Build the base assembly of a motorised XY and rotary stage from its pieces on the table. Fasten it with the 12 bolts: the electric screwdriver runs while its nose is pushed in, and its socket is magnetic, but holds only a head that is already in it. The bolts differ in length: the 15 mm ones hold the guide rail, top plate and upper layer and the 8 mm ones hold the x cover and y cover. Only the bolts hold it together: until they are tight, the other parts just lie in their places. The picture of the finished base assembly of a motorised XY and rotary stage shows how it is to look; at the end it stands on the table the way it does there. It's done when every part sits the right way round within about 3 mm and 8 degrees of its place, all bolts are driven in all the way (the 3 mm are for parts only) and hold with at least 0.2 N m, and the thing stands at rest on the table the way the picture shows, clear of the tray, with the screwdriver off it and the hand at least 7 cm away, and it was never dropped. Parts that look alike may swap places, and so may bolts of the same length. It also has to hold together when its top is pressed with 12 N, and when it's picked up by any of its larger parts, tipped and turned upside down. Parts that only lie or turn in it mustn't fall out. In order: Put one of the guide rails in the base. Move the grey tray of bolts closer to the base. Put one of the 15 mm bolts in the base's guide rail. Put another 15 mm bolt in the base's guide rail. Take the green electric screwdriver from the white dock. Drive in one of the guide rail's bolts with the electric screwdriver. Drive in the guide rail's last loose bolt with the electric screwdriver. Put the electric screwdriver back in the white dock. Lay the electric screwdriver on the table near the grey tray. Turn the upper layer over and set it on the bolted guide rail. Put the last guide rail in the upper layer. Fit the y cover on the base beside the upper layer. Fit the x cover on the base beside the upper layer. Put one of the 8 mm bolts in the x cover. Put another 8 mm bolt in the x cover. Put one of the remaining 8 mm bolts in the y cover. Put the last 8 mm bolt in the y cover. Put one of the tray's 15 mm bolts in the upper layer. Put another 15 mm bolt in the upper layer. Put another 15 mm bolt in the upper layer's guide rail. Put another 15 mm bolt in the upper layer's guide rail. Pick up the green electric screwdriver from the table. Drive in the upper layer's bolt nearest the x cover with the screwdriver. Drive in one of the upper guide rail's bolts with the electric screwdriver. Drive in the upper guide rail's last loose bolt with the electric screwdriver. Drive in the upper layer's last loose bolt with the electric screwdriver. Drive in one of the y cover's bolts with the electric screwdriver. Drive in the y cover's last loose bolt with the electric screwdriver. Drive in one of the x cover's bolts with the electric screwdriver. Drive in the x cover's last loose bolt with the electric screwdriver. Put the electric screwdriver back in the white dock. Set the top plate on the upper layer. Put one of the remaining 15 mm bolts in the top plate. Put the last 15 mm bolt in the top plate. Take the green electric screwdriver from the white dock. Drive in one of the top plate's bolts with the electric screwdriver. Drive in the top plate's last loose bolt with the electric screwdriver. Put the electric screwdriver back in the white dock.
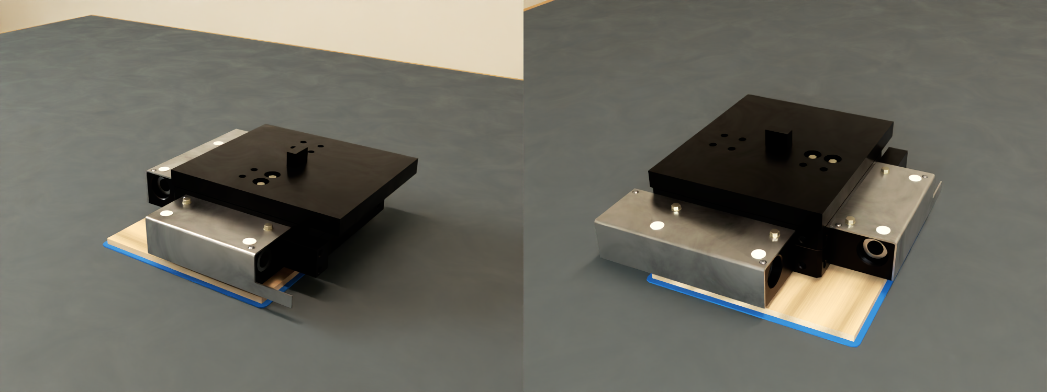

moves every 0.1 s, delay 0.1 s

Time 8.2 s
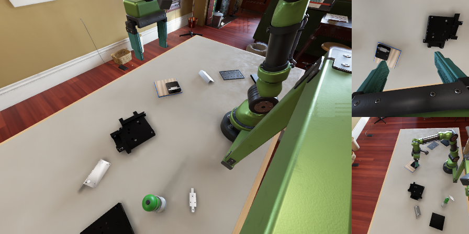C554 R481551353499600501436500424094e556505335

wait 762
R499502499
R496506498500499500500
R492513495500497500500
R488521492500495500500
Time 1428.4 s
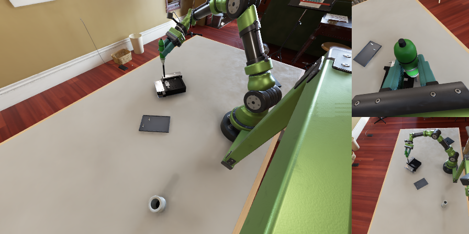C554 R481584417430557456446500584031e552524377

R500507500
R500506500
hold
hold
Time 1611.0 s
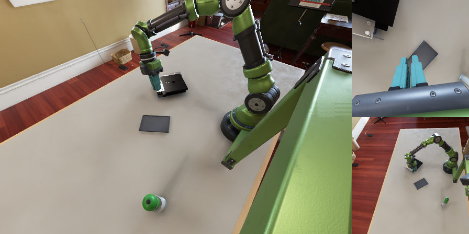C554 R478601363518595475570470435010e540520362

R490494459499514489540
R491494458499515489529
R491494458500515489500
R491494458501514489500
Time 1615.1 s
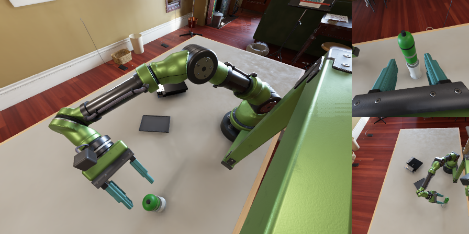C554 R481589256565555447436500423056e513539316

R513509490500501501500
R513509490
R510507492
R507506494
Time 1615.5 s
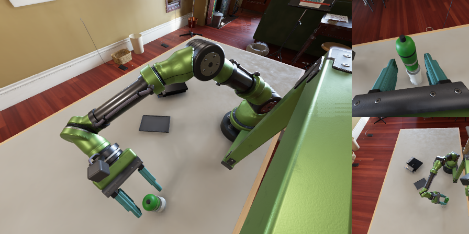C554 R486593252564555446436499423056e515536315

R504504496
R503502498500500500460
R502501499500500500460
R501500499500500500460
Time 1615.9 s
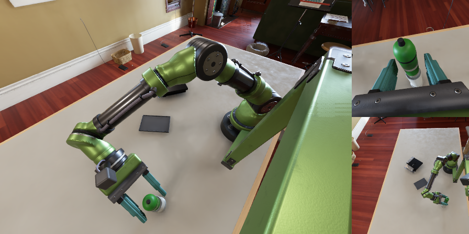C554 R488595250564555446436499423056e516535314

R500500500
hold
R500500500500500500460
hold
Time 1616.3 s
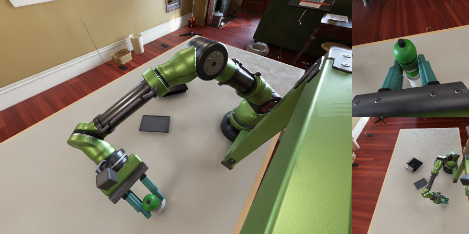C554 R488595250564555446436499423032e516535314

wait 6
Re497502505
hold
hold
hold
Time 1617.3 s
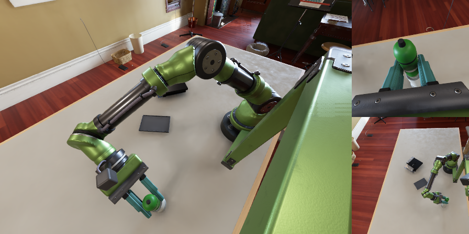C554 R488595250564555446436500423032e516535315

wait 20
R500498500
R500495500
R500490500
R499485501
R499482501
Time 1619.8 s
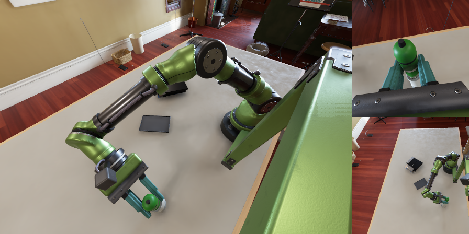C554 R488593250564555446436500423032e516535316

R500481500
R501481499
R500482499
R500483500
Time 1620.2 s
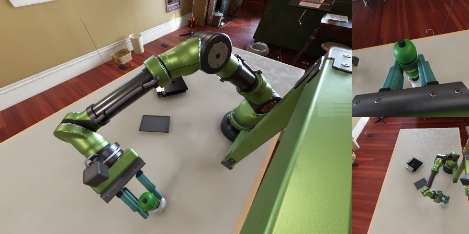C554 R488585250564555446436499423032e518532316

R500482500
R500482499
R500483499
R500483500
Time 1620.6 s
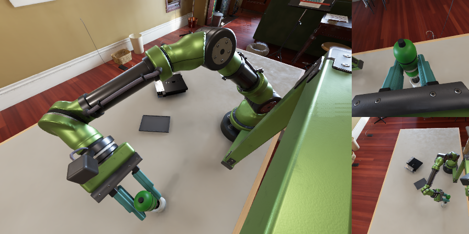C554 R488577250564555446436500424032e519530316

R500482500
R500483500
R500483500
R500484501
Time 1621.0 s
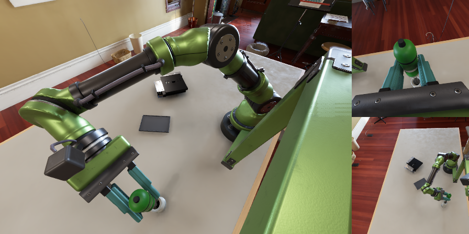C554 R488570250564555446436500423032e520529316

R500486503500501500500
R500489507500503500500
R500493512500505500500
R500497518500507500500
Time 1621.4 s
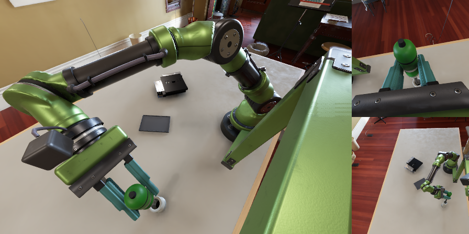C554 R489564251562555445434500425032e522527317

R500500524500510499500
R499501531500513500500
R499502536500515500500
R499503539500516500500
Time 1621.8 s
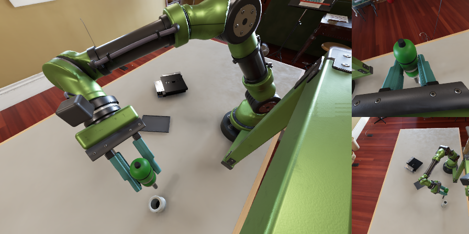C554 R488564262553555436423499436032e530519325

R499504541500517500500
R500503543500517500500
R500503543500517499500
R499503543501518499500
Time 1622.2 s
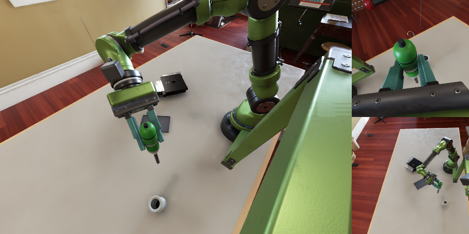C554 R488565280535555424409499458032e542511332

R499502543501518500500
R499502543500517500500
R499503543500517500500
R499503544500518500500
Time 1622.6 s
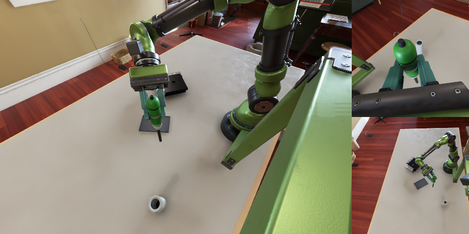C554 R488567299513555417401500484032e552507335

R499503545500518500500
R499503544500517500500
R499503544500517500500
R498503545500518500500
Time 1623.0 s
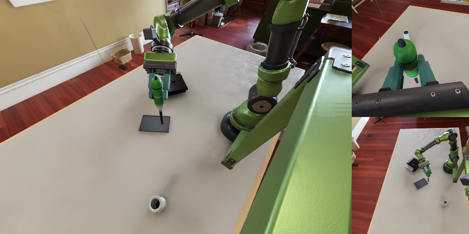C554 R487568318490555417401499512032e558505338

R499503545500518500500
R499503545500518500500
R499504546500518499500
R499504546500518499500
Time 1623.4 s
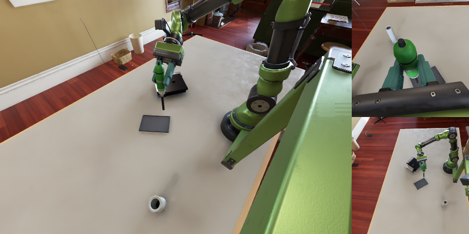C554 R487570339467555423408499539032e561505340

R499503545500518500500
R500503545500517500500
R500503546500518500500
R500503547500518500500
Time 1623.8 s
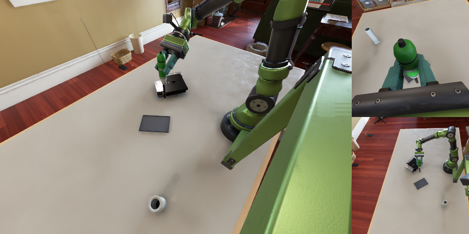C554 R487571359448555434422500562032e561505343

R500503547501518500500
R500503547501518500500
R501503547500518500500
R501502543500516500500
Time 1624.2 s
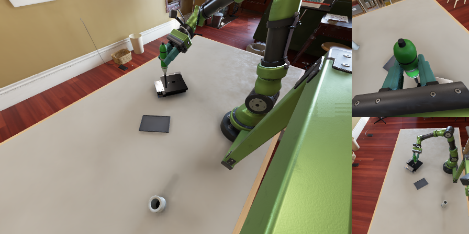C554 R487573380432555451442500581032e560506347

R500502538500515500500
R500501529500511500500
R501501519500507500500
R500500510500504501500
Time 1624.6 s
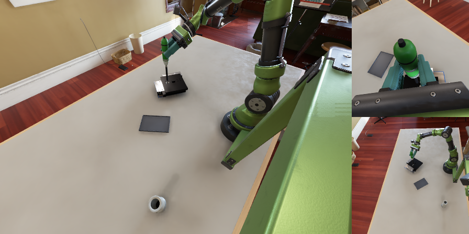C554 R487574396423555467460500592032e558508351

hold
hold
hold
hold
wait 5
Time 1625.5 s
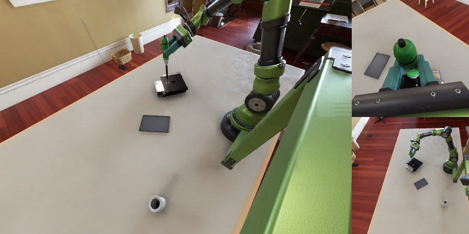C554 R487574399422555470464500593032e558508352

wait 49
R501500500
R501501499
R502502499501500500500
R503505498502500501500
R505507497
R505507497501500501500
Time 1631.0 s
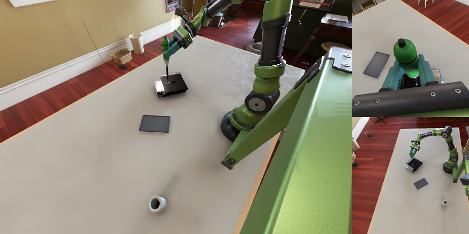C554 R488576398422555471464498593032e558508352

R504506498501500501500
R502505499
R501504500
R501502500
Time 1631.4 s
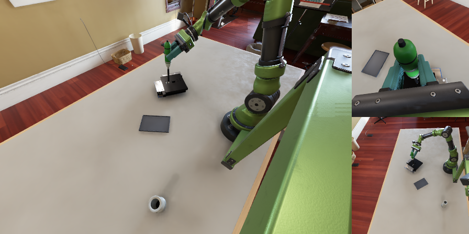C554 R489579397421554471464497593032e559508352

R501501500
hold
hold
hold
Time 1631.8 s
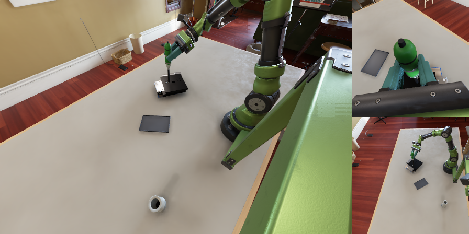C554 R490579397421554471464497593032e559508352

hold
hold
hold
hold
hold
hold
hold
R499500500
hold
R499499500
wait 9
R500500500
R500501500
R500502500
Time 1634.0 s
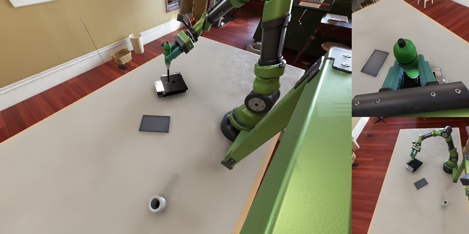C554 R489580397421554471464497593032e558508352

R500502500
hold
R501502500
hold
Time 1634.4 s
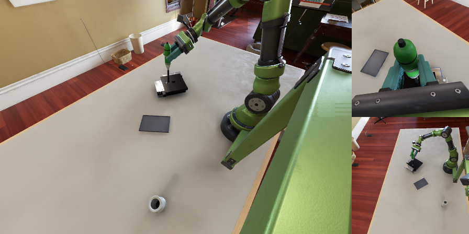C554 R489580397421554471464497593032e558508352

hold
hold
hold
hold
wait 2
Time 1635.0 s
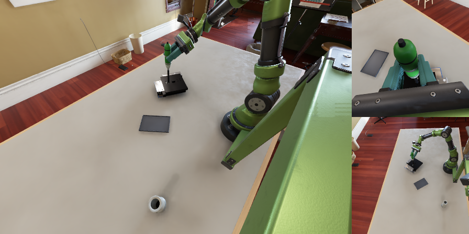C554 R489580397421554471464497593032e558508352

hold
R500503500
hold
R500502500
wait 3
R499503500
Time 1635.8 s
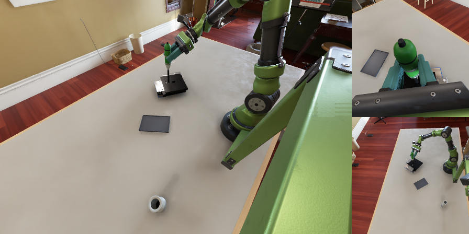C554 R489580397421554471464497593032e558508352

R498503500500500499500
R498502501500500498500
R498502501
R499502501500500499500
